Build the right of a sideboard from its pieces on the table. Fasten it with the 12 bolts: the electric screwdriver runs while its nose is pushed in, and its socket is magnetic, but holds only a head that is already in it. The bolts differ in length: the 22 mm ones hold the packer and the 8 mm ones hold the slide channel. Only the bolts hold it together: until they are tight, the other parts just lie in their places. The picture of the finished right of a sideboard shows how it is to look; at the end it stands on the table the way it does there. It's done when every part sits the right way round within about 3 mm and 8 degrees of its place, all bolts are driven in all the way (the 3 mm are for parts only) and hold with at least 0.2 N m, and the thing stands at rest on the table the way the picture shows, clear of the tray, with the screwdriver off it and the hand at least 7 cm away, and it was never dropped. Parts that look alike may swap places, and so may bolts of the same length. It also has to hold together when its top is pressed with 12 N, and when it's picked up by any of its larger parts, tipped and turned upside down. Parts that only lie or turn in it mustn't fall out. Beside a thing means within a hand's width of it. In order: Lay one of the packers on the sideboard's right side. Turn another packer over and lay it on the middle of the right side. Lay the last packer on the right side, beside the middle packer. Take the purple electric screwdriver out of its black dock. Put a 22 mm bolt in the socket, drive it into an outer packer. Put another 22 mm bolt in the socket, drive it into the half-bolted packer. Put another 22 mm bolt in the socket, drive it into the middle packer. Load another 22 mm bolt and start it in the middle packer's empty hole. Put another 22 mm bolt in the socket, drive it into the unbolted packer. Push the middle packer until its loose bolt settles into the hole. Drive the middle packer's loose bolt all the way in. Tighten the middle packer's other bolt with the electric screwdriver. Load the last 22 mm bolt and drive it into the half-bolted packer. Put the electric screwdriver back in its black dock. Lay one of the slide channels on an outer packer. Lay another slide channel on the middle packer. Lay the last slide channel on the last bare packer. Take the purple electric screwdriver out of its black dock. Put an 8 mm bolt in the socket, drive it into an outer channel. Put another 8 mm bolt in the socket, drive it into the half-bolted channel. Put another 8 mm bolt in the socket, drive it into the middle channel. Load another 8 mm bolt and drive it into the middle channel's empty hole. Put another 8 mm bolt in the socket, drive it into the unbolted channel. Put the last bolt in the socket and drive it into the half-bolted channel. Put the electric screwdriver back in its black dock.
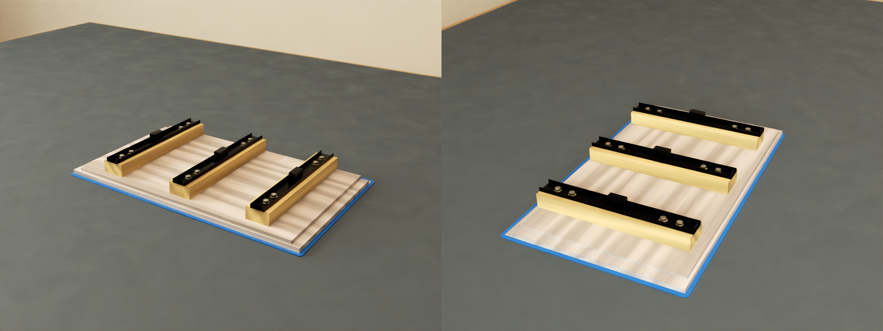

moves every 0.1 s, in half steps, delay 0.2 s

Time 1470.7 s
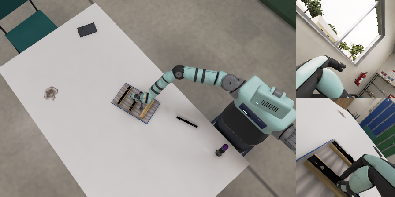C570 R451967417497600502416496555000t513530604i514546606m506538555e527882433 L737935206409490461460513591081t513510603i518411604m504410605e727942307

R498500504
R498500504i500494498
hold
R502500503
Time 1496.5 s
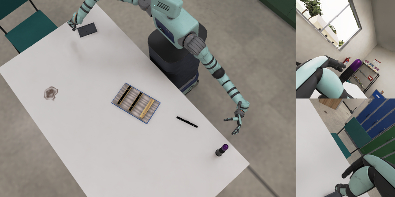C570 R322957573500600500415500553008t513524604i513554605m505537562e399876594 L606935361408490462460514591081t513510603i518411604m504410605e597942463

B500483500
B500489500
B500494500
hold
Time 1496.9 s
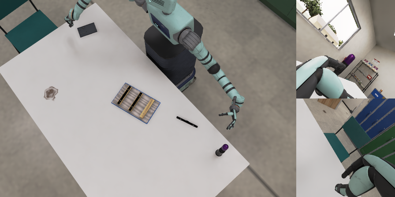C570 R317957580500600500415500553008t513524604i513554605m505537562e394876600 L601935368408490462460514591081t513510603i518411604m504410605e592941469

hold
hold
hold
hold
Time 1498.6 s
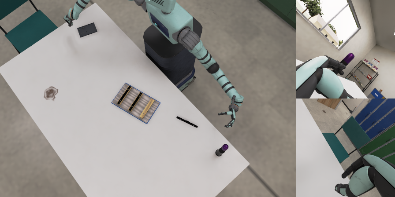C570 R316957580500600500415500553008t513524604i513554605m505537562e393876600 L600935368408490462460513591070t513510603i515414605m503443597e591942470

hold
Lm500501495
hold
hold
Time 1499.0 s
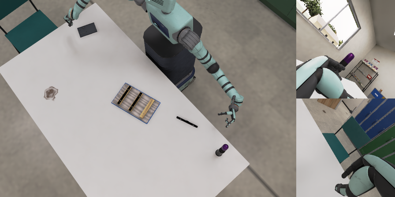C570 R316957580500600500415500553008t513524604i513554605m505537562e393876600 L600935368408490462460513591059t513510603i513414605m505463566e591942470

hold
hold
Lt500498501i500499500
L490502503500504488500t500499500i500498499
L475506505501508477500t500497501i499500500
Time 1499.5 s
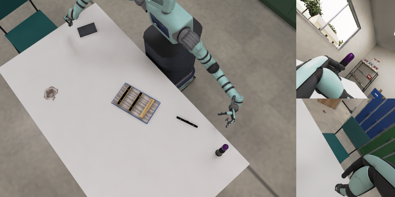C570 R316957580500600500415500553008t513524604i513554605m505537562e393876600 L600935368408490462460513591059t513510603i513414605m505463562e591942470

L458510508502512462500
L445514508502516451500t500496501i500503501
L440516511502520446500
L438516512502520446500t500496500i500503500
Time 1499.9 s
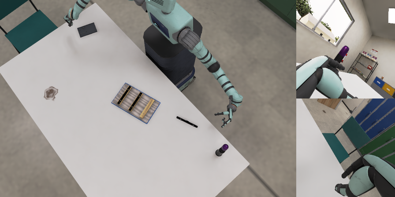C570 R316957580500600500415500553008t513524604i513554605m505537562e393876600 L591939370406516470473522594056t513507604i512414605m505463562e593941472

L437516510503520445500t500496501i500503501
L436518509502520443500t500488502i500511502m500500498
L436518509501520444500t501477501i501522502m500500497
L435518511502520446500t501473499i501527500
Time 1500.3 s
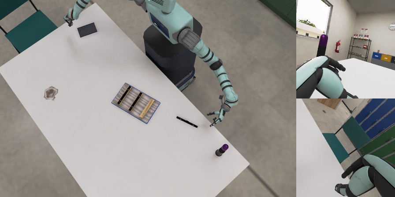C570 R316957580500600500415500553008t513524604i513554605m505537562e393876600 L576944372418555484498526597047t513501605i513419606m505463562e598938474

L432520511503520445500t501474496i502525497m500500497
L432520511503518445500t499508499i499493498m500500502e515476478
L434518510502518446500t499516500i499484499
L434518510502520446500t499504500i498493500m500501503
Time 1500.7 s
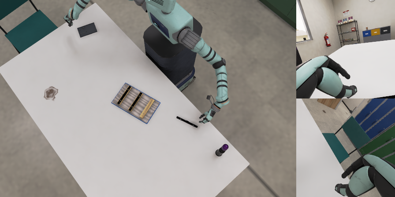C570 R316957580500600500415500553008t513524604i513554605m505537562e393876600 L561951375447584495523520595009t514475604i514446606m505463559e602933472

L432518511503520445500t500499499i500502499m500500502
L434518510502518446500t500501499i500500499e490476441
L446514510500516456500t500508500i500493500
L461510508501512469500i500493500
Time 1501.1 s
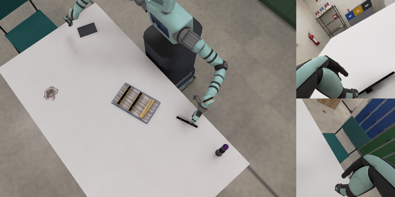C570 R316957580500600500415500553008t513524604i513554605m505537562e393876600 L548956377481598502540506591021t513484604i513437605m505464562e603928464

L480504505502506483500
hold
hold
hold
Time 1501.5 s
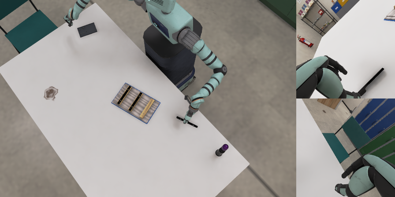C570 R316957580500600500415500553008t513524604i513554605m505537562e394876600 L541958378502600503546497588033t513491605i513430605m505463563e600925456

hold
hold
hold
L501498502
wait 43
L499506503
L496524509
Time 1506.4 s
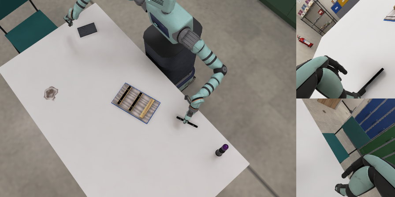C570 R316957580500600500415500553008t513524604i513554605m505537562e394876600 L541959378501600503547497588033t513492605i513429605m505463563e600925456

L495540512
L498550513
L500548512
L502534508498500501500
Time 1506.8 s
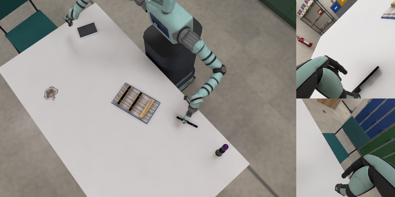C570 R316957580500600500415500553008t513524604i513554605m505537562e394876600 L540965380501600503547497588033t513492605i513429605m505463563e598929459

L502520508
L504508511
L506498515
L507494512
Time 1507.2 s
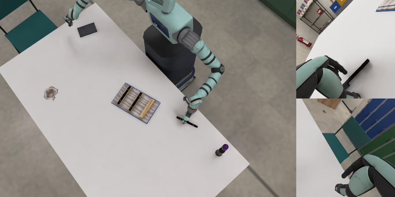C570 R316957580500600500415500553008t513524604i513554605m505537562e394876600 L540973382501600502547498588033t513492605i513429605m505463563e598932462

L508494509
L509496511
L507496512
L507496512
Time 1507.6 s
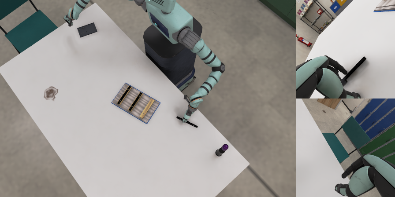C570 R316957580500600500415500553008t513524604i513554605m505537562e394876600 L541972384501600502547498588033t513492605i513429605m505463563e599931463

L507494512e502504508
L505486509
L501474502t500494500i500505500
L497456490
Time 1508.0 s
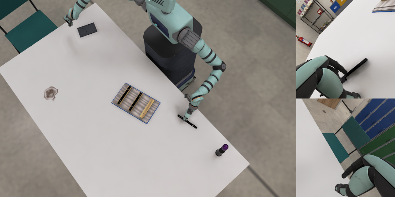C570 R316957580500600500415500553008t513524604i513554605m505537562e393876600 L543971387501600502547498588033t513492605i513429605m505463563e601931466

L494448481t500490500i500509500
L491450475t500489500i500512500
L493462479t500489500i500512500
L497480490t500498500i500503500
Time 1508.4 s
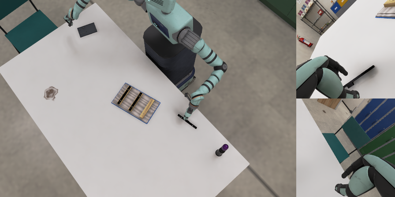C570 R316957580500600500415500553008t513524604i513554605m505537562e393876600 L542962384501600502547498588022t513484605i513436605m505463563e601926460

Lt501488497i501512497m500500498
Lt502476491i503523491m500500497
L503498501t504468485i506531484
Lt503476488i505522488m500500497
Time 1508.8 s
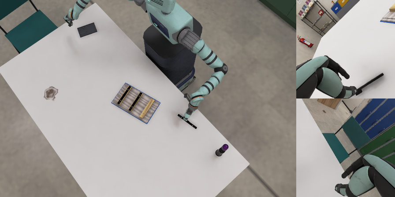C570 R316957580500600500415500553008t513524604i513554605m505537562e394876601 L541959382501600502547497588005t513473604i513449604m505463562e601925458

Lt502482492i503516492m500500497
Lt502487495i502512495
Lt500510504i498490504m500500502
Lm500499503
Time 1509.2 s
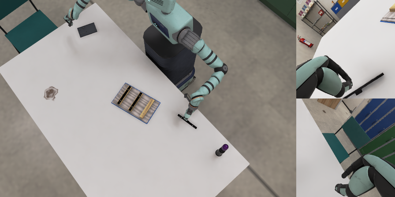C570 R316957580500600500415500553008t513524604i513554605m505537562e394876601 L541959381501600502547498588000t512464601i515457602m505463558e601925458

Lm500500505
Lt500505501m500500502
Lm500500501
Li500499500m500500501
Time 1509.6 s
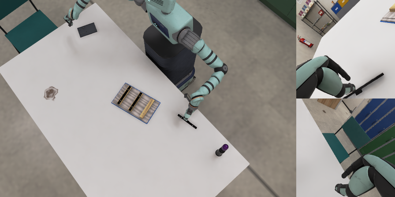C570 R316957580500600500415500553008t513524604i513554605m505537562e394876601 L541959382501600502547498588006t512474605i513448605m505463562e601925458

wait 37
L500500500500502500500t500502500i500498500
L497516495500512500500t500508500i500492500
L495534487500522500500t500502500i499498500
L492548486500524500500t500506500i499494500
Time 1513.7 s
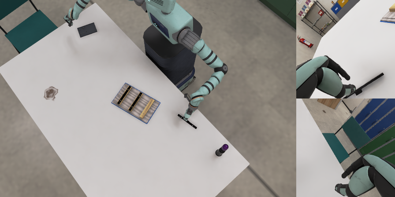C570 R316957580500600500415500553008t513524604i513554605m505537562e394876601 L540960381501600502548498587008t512475605i513447605m505463563e601926458

L491550489500522500500t500509500i500491500e478522494
L493538492500514500500t500513500i500486500
L495524496t500511500
L495510496
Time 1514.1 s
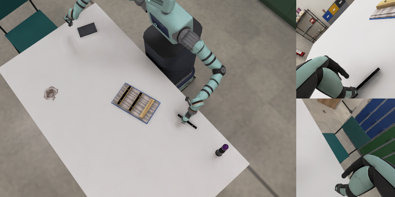C570 R316957580500600500415500553008t513524604i513554605m505537562e393876601 L538970378501600503563497578021t512483605i513438606m505463563e597929456

L493500492
L492494491
L493494492
L495494491
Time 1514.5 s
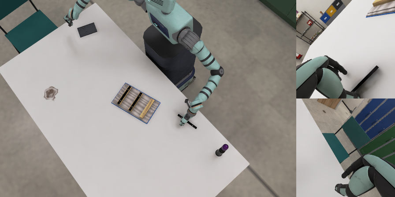C570 R316957580500600500415500553008t513524604i513554605m505537562e394876601 L537973377501600502563497577033t512492605i512429605m505463563e595930454

L495492491
L493494492
L493494492
L494486494
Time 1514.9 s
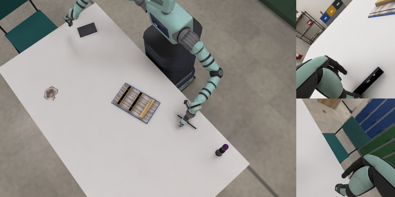C570 R316957580500600500415500553008t513524604i513554605m505537562e394876601 L535972375501600503563497578034t512492605i512429605m505463563e594930452

L498476497t500498500i500502500
L506462506t500495500i500505500
L514452517t500493500i500507500
L519452521t500489500i500511500
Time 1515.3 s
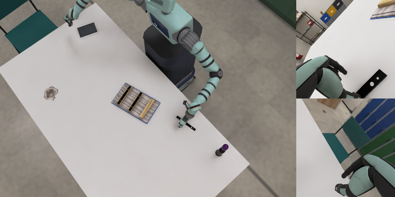C570 R316957580500600500415500553008t513524604i513554605m505537562e394876601 L534969373501600503563497578033t512492605i512429605m505463563e593929451

L521458520t500489500i500512500
L512474514t500489500i500511500
Lt500496500i500506500
Lt500495500i500504500
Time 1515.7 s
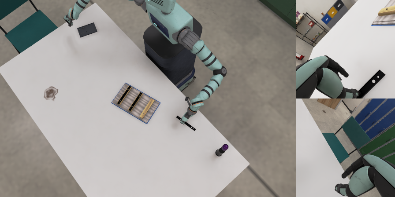C570 R316957580500600500415500553008t513524604i513554605m505537562e394876601 L538959378501600502563497578015t512480605i512442606m505463563e600923453

Lt501494498i501508498m500500499
Lt501486496i502514496m500500497
Lt500499500i500499500m500501500
Lm500500501
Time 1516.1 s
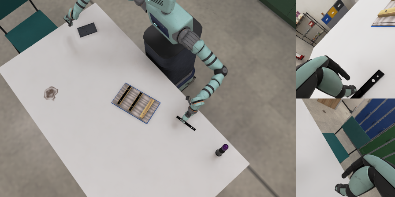C570 R316957580500600500415500553008t513524604i513554605m505537562e394876601 L538959378501600502563497578004t513473604i513451605m505463562e600923453

hold
hold
hold
Lt500501500
